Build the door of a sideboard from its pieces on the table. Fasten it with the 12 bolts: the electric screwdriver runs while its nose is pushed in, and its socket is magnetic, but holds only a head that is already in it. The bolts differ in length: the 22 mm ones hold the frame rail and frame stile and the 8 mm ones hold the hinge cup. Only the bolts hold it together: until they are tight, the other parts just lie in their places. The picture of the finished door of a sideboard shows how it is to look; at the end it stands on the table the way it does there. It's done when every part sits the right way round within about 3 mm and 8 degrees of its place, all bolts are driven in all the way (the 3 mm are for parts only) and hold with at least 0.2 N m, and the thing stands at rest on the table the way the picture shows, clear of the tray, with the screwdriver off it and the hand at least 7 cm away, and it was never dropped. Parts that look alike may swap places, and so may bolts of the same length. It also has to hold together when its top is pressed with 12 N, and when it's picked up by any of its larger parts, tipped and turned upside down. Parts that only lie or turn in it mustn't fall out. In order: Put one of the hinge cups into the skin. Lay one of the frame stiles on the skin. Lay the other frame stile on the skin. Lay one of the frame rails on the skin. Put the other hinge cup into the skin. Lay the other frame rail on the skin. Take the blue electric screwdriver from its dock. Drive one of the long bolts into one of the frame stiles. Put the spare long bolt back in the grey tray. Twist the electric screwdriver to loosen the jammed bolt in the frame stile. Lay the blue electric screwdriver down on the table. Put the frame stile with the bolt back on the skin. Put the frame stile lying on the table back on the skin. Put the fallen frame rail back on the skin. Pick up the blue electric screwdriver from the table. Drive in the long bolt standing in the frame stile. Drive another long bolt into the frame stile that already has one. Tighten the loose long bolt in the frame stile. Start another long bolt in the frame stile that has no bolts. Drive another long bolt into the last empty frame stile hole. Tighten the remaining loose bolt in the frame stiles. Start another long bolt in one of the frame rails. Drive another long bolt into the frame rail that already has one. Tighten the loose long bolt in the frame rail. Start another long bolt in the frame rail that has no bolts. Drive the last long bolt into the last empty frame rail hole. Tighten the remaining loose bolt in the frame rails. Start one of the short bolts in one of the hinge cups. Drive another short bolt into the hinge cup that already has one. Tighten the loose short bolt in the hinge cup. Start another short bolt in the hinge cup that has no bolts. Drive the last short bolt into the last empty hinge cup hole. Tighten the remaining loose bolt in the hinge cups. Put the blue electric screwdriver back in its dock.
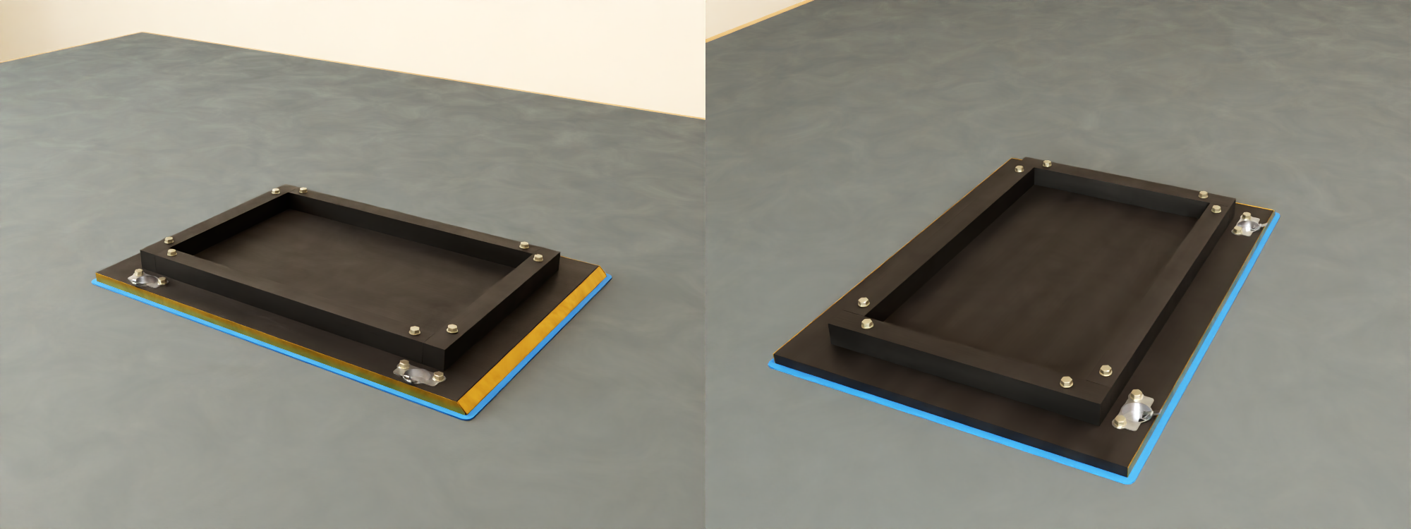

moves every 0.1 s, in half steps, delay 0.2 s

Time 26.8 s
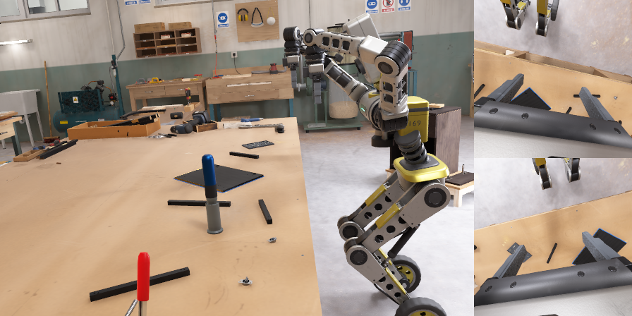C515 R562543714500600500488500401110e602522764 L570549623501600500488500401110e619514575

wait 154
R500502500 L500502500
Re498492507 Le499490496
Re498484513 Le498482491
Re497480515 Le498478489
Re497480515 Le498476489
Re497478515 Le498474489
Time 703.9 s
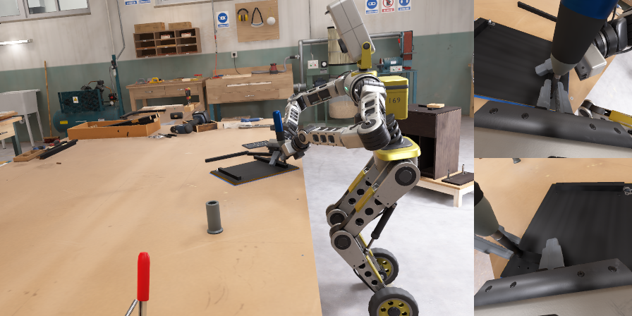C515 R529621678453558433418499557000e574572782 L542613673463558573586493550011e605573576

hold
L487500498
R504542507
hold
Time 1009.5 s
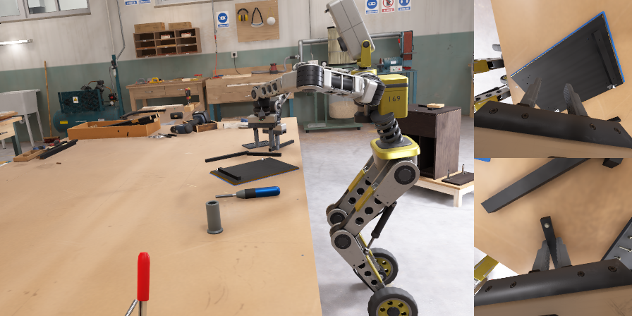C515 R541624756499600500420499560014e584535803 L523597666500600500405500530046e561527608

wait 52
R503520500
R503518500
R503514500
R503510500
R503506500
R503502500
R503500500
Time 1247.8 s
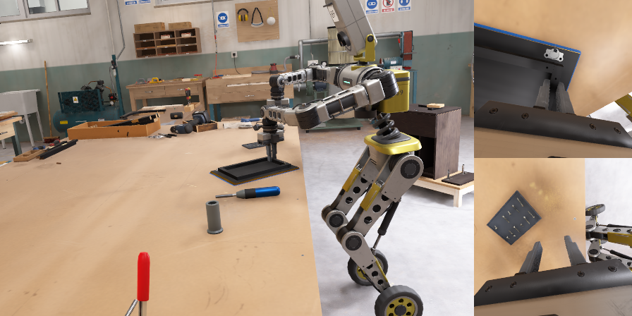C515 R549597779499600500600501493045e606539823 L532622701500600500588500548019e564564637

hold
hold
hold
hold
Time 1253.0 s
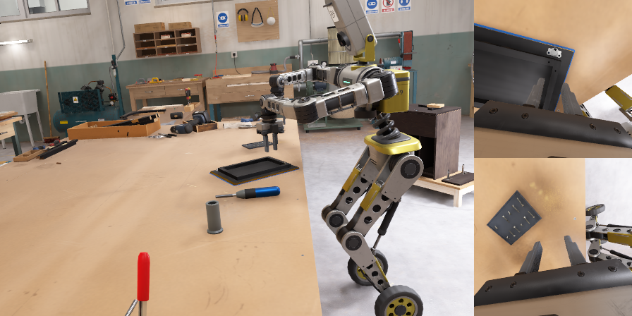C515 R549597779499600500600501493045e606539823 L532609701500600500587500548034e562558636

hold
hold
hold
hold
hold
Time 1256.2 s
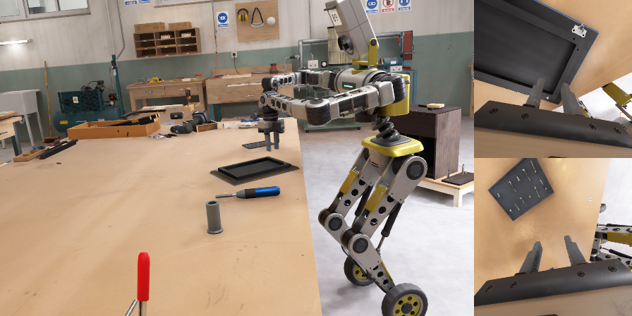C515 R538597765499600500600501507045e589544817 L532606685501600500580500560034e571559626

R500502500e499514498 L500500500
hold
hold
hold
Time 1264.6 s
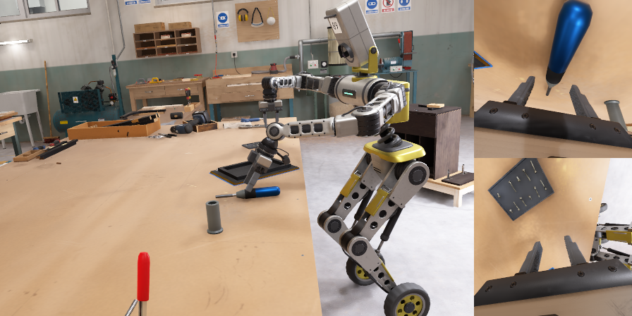C515 R538597765499600500600501507045e589549817 L501615596447585497505499400070e600562580

L500520500
L500520500
L500520500
L500516500
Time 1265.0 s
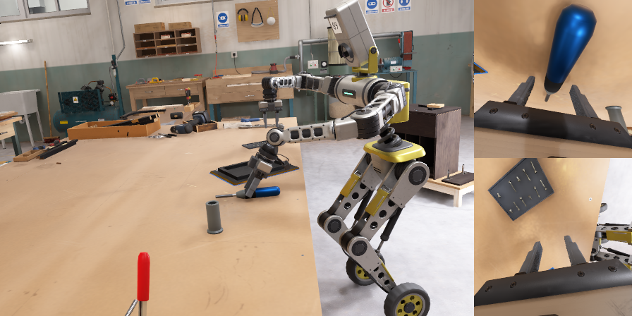C515 R538597765499600500600501507045e589549817 L501620596447585497505499400070e600564580

L500510500
hold
hold
L498500501500500500460
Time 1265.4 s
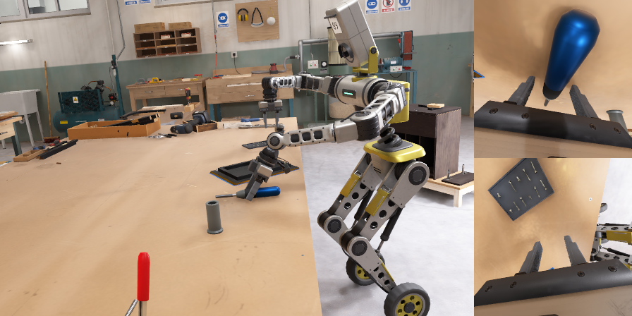C515 R538597765499600500600501507045e589549817 L501623596447585497505499400070e599566581

L498500501500500500460
L500498500500500500460
L502498499501500502490
L502498499501500502490
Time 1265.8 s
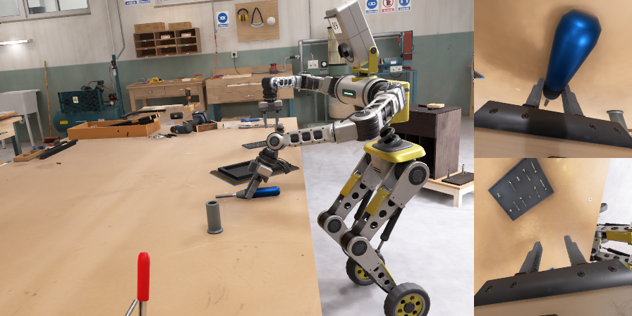C515 R538597765499600500600501507045e589549817 L501623596447585497505499400035e599566581

L500500500500500500490
L500500500
L500498500500500500500
hold
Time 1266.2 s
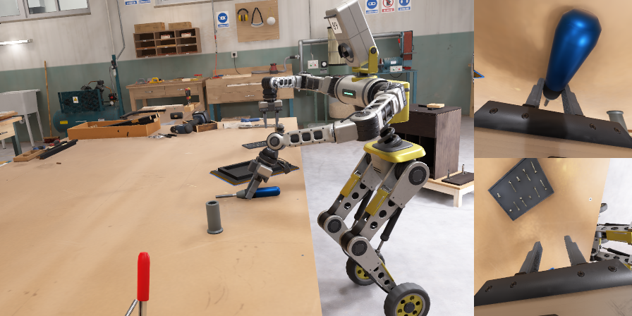C515 R538597765499600500600501507045e589549817 L501623596447585497505500400035e599566581

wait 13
L500492500
L500482500
L502464499
L502444499
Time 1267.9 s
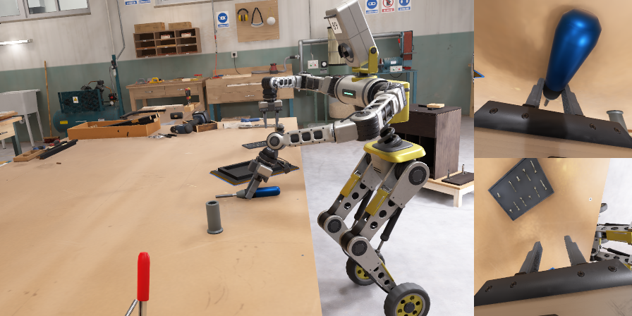C515 R538597765499600500600501507045e589549817 L501622596447585497505500400035e599566581

L502432499
L500426500
L500424500
L500420500
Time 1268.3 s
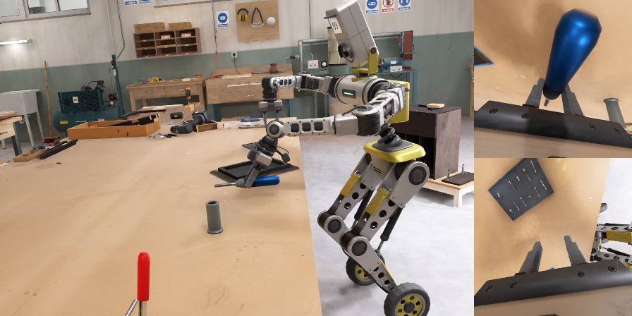C515 R538597765499600500600501507045e589549817 L501611596447585497505500400035e600562580

L501422502
L503426503503498500500
L506436513508494501500
L511446525517486501500
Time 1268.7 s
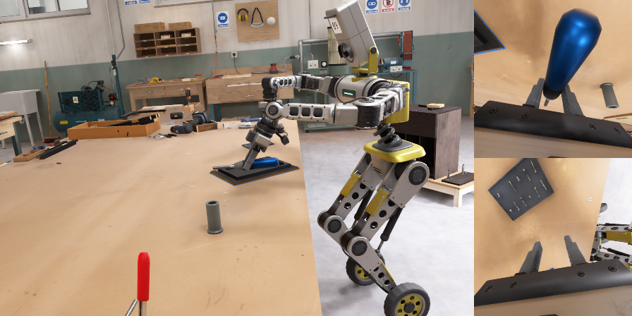C515 R538597765499600500600501507045e589549817 L501595596447585497505500400035e600556579

L521462543528478499500e510484494
L530472559541470499500
L536482569548464498500
L539486572551462495500
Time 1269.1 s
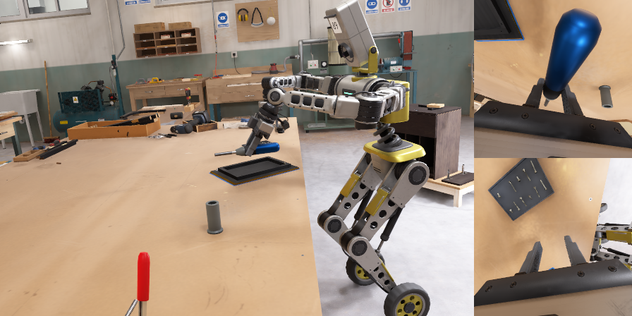C515 R538597765499600500600501507045e589549817 L504585603447585504517516403035e601552579

L539488572552464492500
L537486574552464490500
L537488574552464487500
L539488572552464484500
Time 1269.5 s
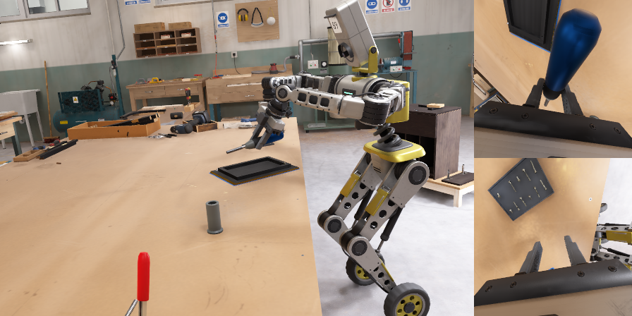C515 R538597765499600500600501507045e589548817 L512582618447582521543547423035e605553576

L539488569552464481500
L539486569552466481500
L537484571551466480500
L537486571550468475500
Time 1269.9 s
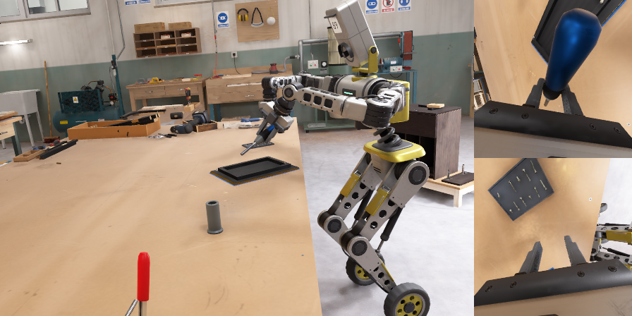C515 R538597765499600500600501507045e589548817 L520580633449577537566563460035e607555575

L537484571550468472500
L537484571549470471500
L539484569550472470500e500504500
L540484571549472468500
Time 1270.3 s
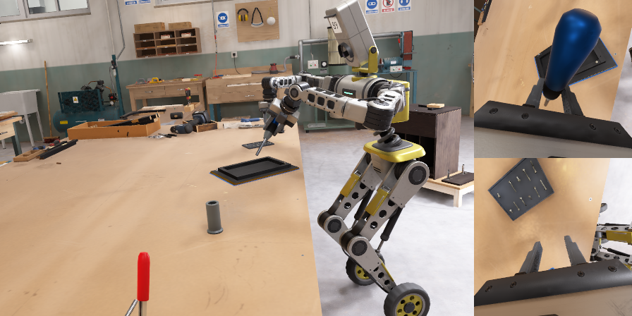C515 R538597765499600500600501507045e589548817 L528577648451570552582557501035e608557574

L539482569548474464500
L539480569548476464500
L535490562542478466500
L530498553535482470500
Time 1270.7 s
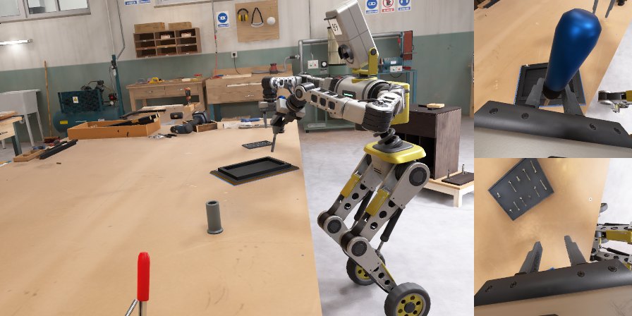C515 R538597765499600500600501507045e589550817 L536573663456561566590529534035e607558575

L521512540526488478500
L512528524515494487500
L505536509
L501536502502500499500
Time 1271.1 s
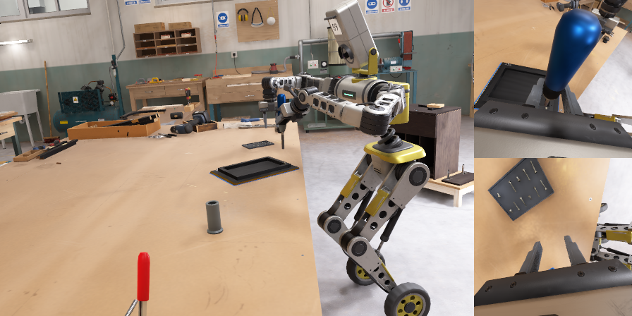C515 R538597765499600500600501507045e589550817 L542574673458554573588504547035e606561576

L502528499
L502518499
L502506499
hold
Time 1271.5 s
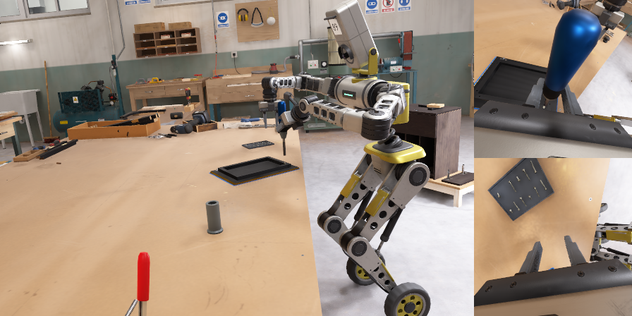C515 R538597765499600500600501507045e589550817 L542582674459553574588500548035e606565576

hold
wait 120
L500500500
L500504500
L498508501
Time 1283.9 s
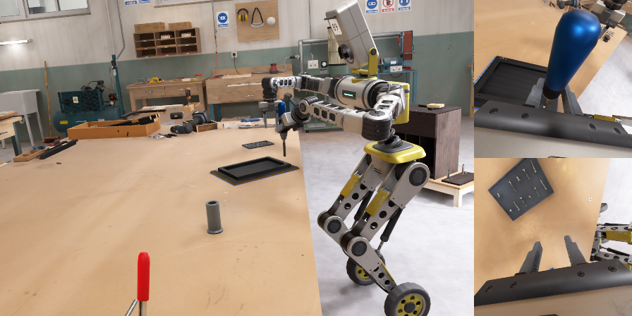C515 R538597765499600500600501507045e589550817 L542583674459553574588500548035e607565576

L498510501
L498512501
L498512501
L500512500
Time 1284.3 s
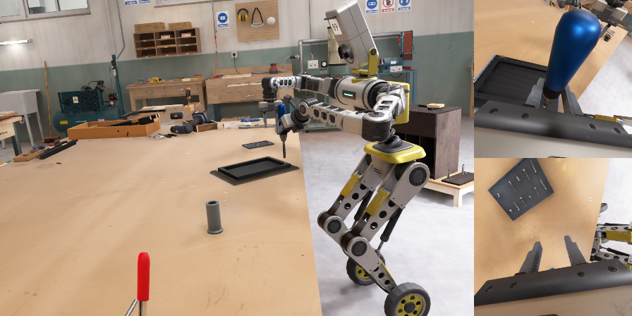C515 R538597765499600500600501507045e589550817 L542585674459553574588500548035e607566576

L500512500
L500510500
L501506502
hold
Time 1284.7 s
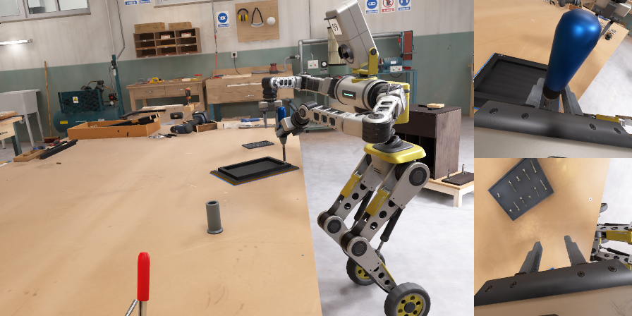C515 R538597765499600500600501507045e589550817 L542587674459553574588500548035e607567576

hold
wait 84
L500498497
hold
hold
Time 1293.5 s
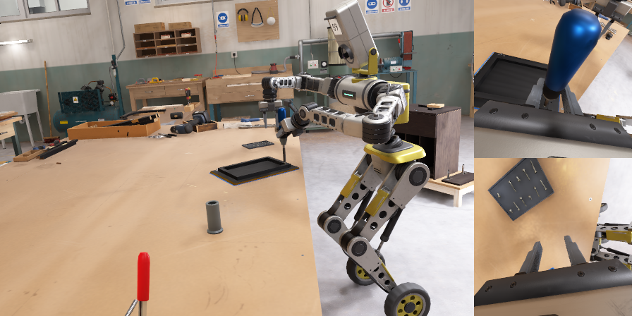C515 R538597765499600500600501507045e589550817 L542588675459553574588500548035e607568576

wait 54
L500498497
hold
L500500497
hold
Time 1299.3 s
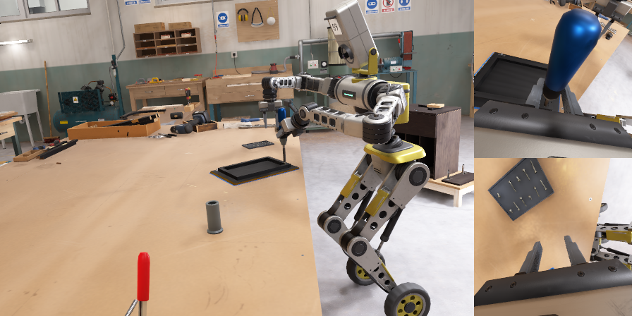C515 R538597765499600500600501507045e589550817 L542588674459553574588500548035e607568576

L499502498
hold
L500500500
L500500500
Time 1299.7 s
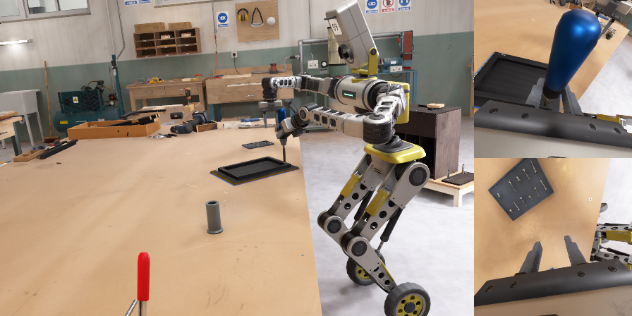C515 R538597765499600500600501507045e589550817 L542589674459553574588500548035e607568576

L501502502
hold
L502502499
L502504499
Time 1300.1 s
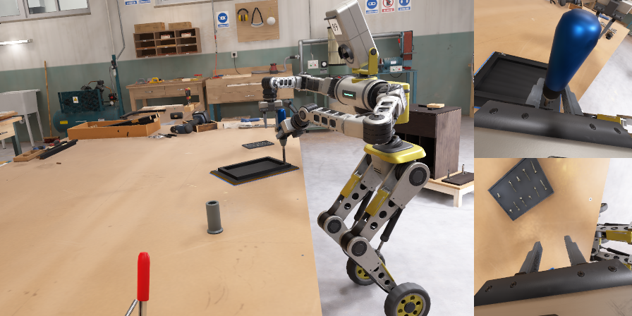C515 R538597765499600500600501507045e589550817 L542589674459553574588500548035e607568576

hold
L500506500
L501506502
L501506502
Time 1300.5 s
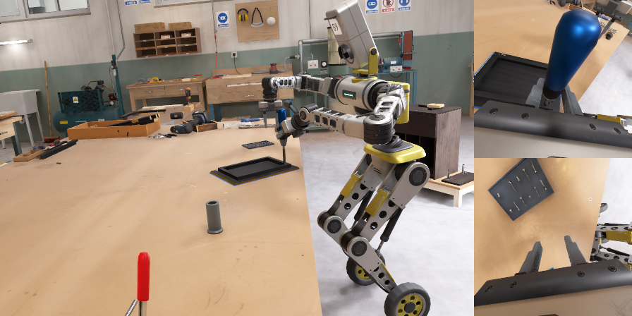C515 R538597765499600500600501507045e589550817 L542589674459552575588500548035e608568576

L501506502
hold
hold
hold
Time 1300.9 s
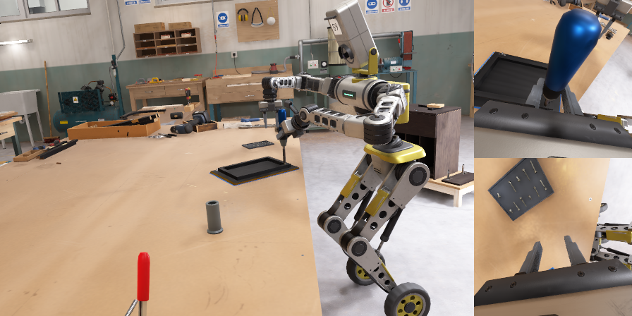C515 R538597765499600500600501507045e589550817 L542589674459552574588500548035e608568576

hold
L500506497
hold
hold
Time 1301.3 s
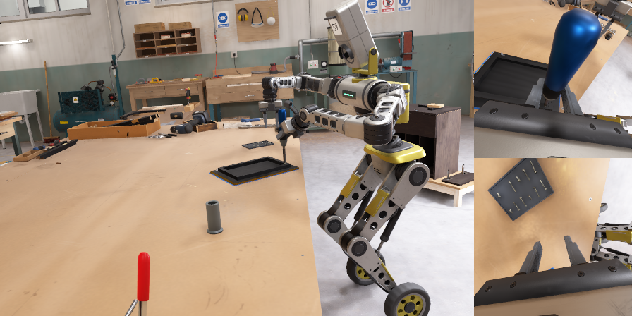C515 R538597765499600500600501507045e589550817 L542589674459552575588500548035e608569576

hold
hold
hold
hold
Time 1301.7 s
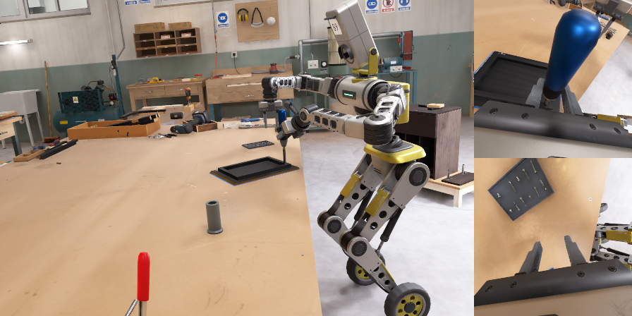C515 R538597765499600500600501507045e589550817 L542590674459553575588500548035e608569576

hold
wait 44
L500506500
L500508500
L499508498
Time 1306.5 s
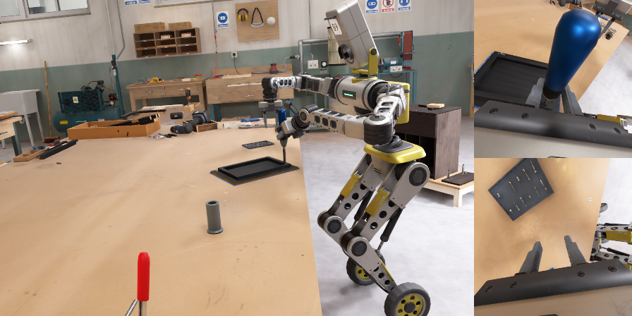C515 R538597765499600500600501507045e589550817 L542590674459552575588500548035e608569576

L499510498
L499510498496500498500
L500510500
hold
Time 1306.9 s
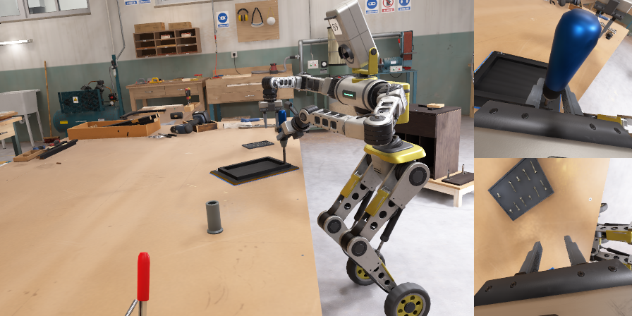C515 R538597765499600500600501507045e589550817 L542590674459552575588500548035e608569576

L500510497
hold
hold
hold
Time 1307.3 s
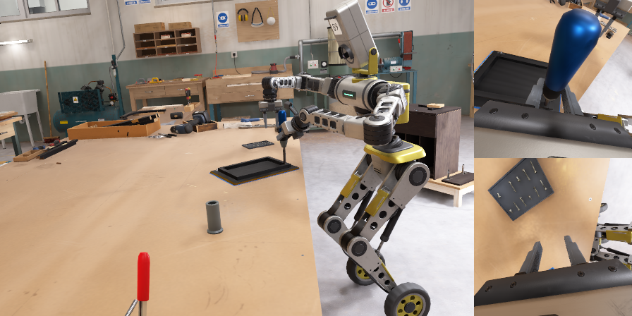C515 R538597765499600500600501507045e589550817 L542591674459553575588500548035e608569576

L499510498
hold
hold
hold
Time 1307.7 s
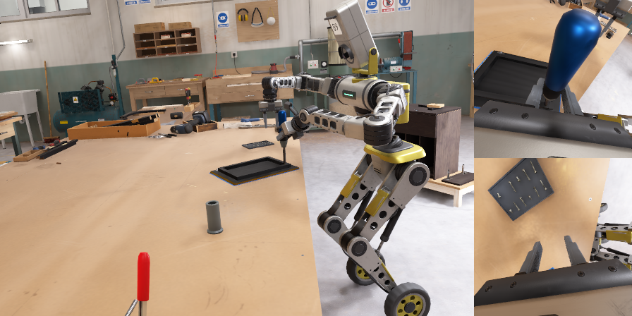C515 R538597765499600500600501507045e589550817 L542591674459553575588500548035e608569576

hold
hold
hold
L499510498
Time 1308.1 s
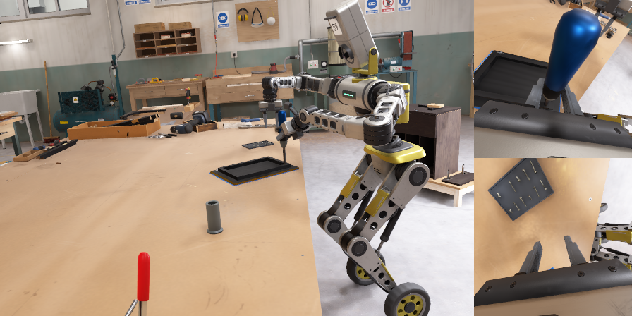C515 R538597765499600500600501507045e589550817 L542591674459553575588500548035e608569576

hold
hold
hold
hold
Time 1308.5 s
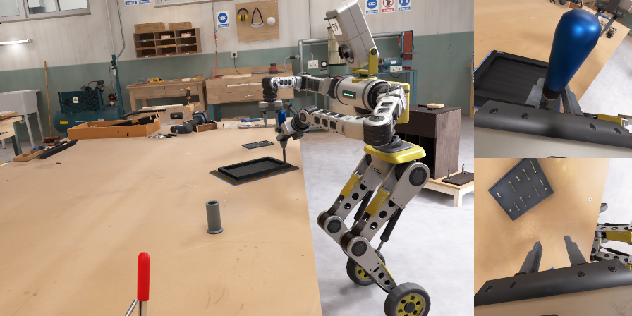C515 R538597765499600500600501507045e589550817 L542591674459553574588500548035e608569576

hold
hold
hold
hold
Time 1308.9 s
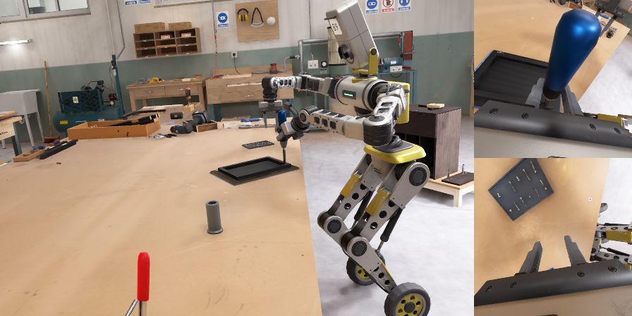C515 R538597765499600500600501507045e589550817 L542591674459553574588500548035e608569576

hold
hold
hold
hold
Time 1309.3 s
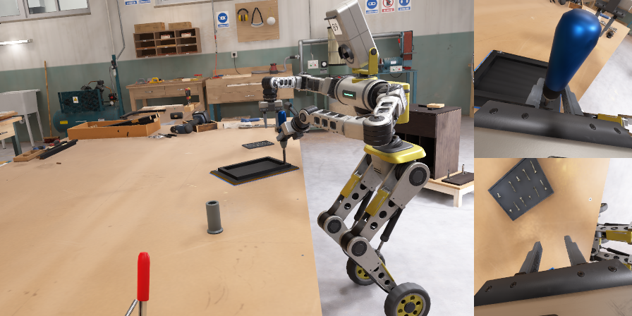C515 R538597765499600500600501507045e589550817 L542591674459553574588500548035e608569576

hold
hold
hold
hold
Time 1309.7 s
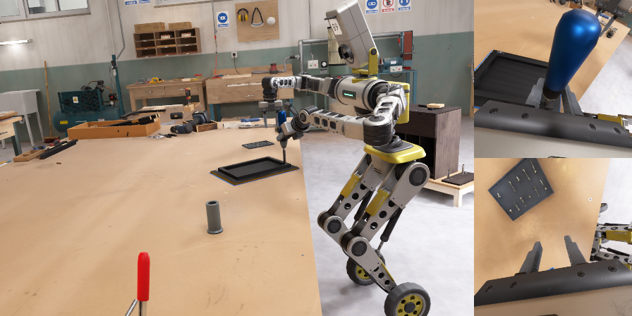C515 R538597765499600500600501507045e589550817 L542591674459553574588500548035e608569576

hold
hold
hold
hold
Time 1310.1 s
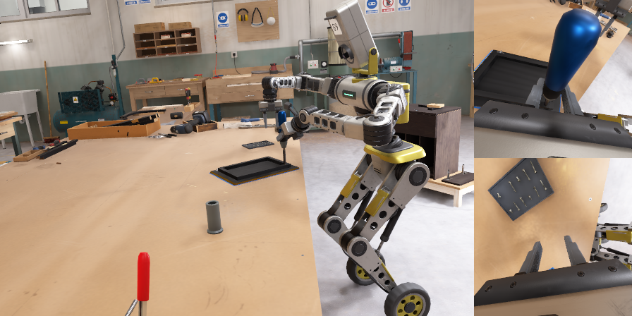C515 R538597765499600500600501507045e589550817 L542591674459553574588500548035e608569576

hold
hold
L499504498
L499502498
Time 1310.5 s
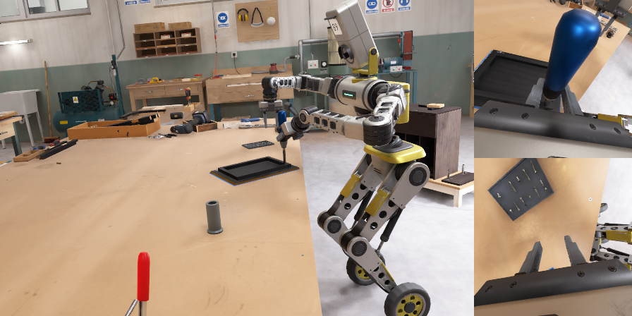C515 R538597765499600500600501507045e589550817 L542591674459553574588500548035e608569576

L499498498500500500500
L499498498
L499498498
hold
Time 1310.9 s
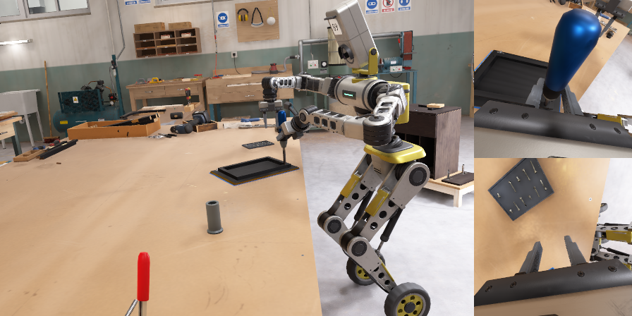C515 R538597765499600500600501507045e589550817 L542591674460553575588500548035e608569576

hold
hold
hold
hold
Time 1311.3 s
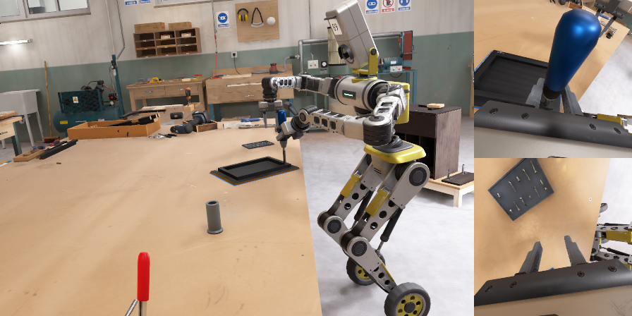C515 R538597765499600500600501507045e589550817 L542591674460553575588500548035e608569576

hold
hold
hold
hold
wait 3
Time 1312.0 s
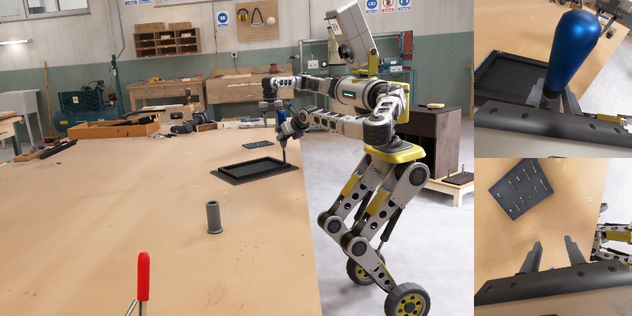C515 R538597765499600500600501507045e589550817 L542591674460553575588500548035e608569576

hold
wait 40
L502496499
L502494499
L502490499
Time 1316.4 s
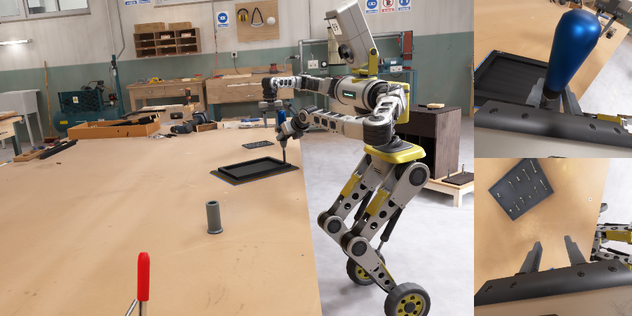C515 R538597765499600500600501507045e589550817 L542591674460553575588500548035e608569576

L502486499
L502486499
L500494500
hold
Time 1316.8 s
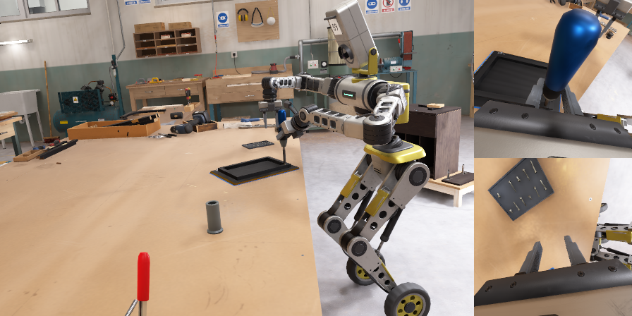C515 R538597765499600500600501507045e589550817 L542590674459553574588500548035e608569576

hold
hold
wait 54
R500500500500500500468
R495504504500498500500 L500494500
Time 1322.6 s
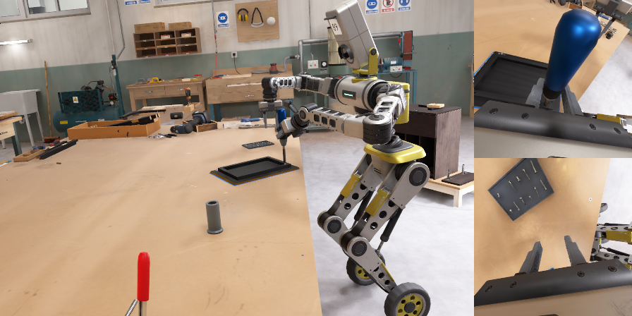C515 R538597765499600500600501507045e589550817 L542589674459553574588500548035e607568576

R488512510500494500500 L501488502
R476522524500488500500 L501478502
R462532536500484500500 L500470500
R453542546502478499500 L500464500
